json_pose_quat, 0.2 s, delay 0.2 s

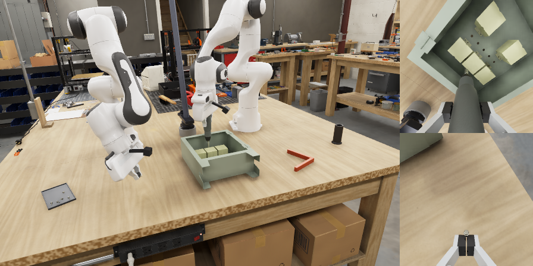R 528 -326 90, 21 38 -90, 87 -50 0, 2. L 326 18 178, -1 1 -100, 74 -67 -1, 37. Camera 1413 -333 582, -89 26 -37, 30 95 -5
{"right": {"position": [0.528, -0.326, 0.090], "rotation": [0.112, -0.844, -0.489, -0.191], "gripper": 0.002}, "left": {"position": [0.326, 0.018, 0.178], "rotation": [0.004, -0.915, -0.404, 0.001], "gripper": 0.037}}

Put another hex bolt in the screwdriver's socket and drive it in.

{"right": {"gripper": 0.000}, "left": {"position": [0.326, 0.018, 0.175], "rotation": [-0.001, -0.914, -0.405, -0.001], "gripper": 0.027}}
